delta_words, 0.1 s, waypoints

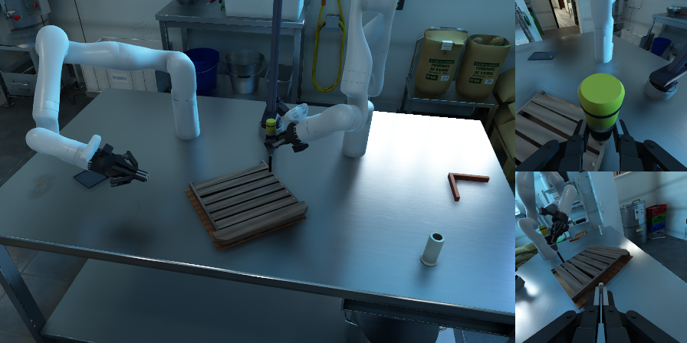R -358 782 991, 94 29 -18, -26 29 -92, 2. L 49 744 1123, -61 59 54, 66 0 75, 31. Camera 914, 0 61 79, 100 0 0

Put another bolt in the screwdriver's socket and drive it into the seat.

R right 39 down 3 near 16 tipnear 15 ccw 3 tipright 5 close 2 L up 1 tipaway 0 close 31
